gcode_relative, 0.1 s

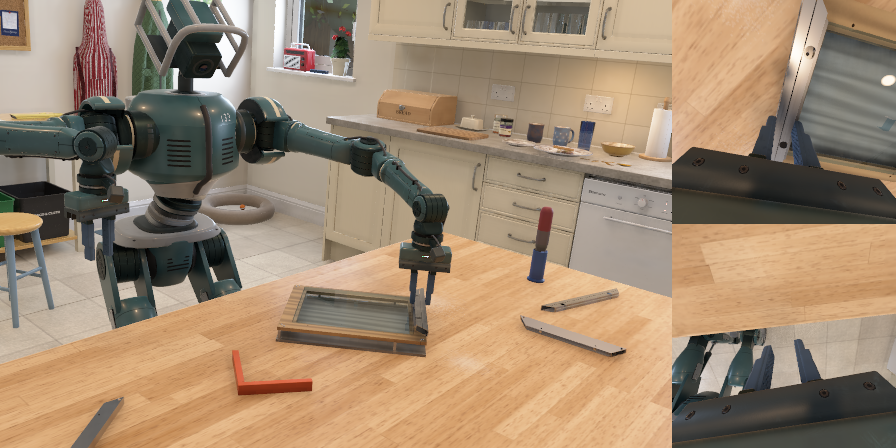R 341 -328 183, 1 0 -100, 29 -96 0, 29. L 622 285 67, 0 0 -100, -69 -73 0, 23. Base. Camera 1543 -730 614, -74 61 -28, 62 78 7

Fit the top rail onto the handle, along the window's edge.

T2 G91 G1 X0.1 Y-0.2 Z-2.5 A0.0 B0.0 C0.0 S0.7
